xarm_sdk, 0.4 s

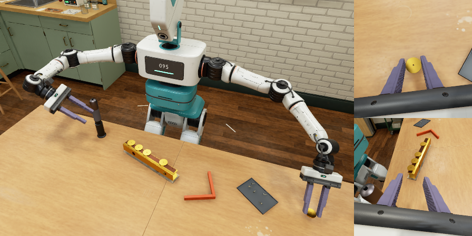R 459 -251 215, -15 81 -56, 97 0 -26, 50. L 480 751 48, 56 5 -83, 7 -100 -1, 38. Base. Camera 1102 401 895, -73 -25 -64, -34 94 2
right.set_servo_cartesian([459.1, -251.0, 215.3, -155.0, -51.9, 69.9])
right.set_gripper_position(330)
left.set_servo_cartesian([480.3, 750.5, 48.0, -179.1, -33.9, 3.6])
left.set_gripper_position(249)
base.move(0.0, 0.0, 0.0)

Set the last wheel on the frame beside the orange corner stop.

right.set_servo_cartesian([459.0, -250.9, 214.9, -154.9, -51.7, 69.8])
left.set_servo_cartesian([514.7, 680.2, 85.0, -178.4, -30.8, -8.7])
left.set_gripper_position(183)
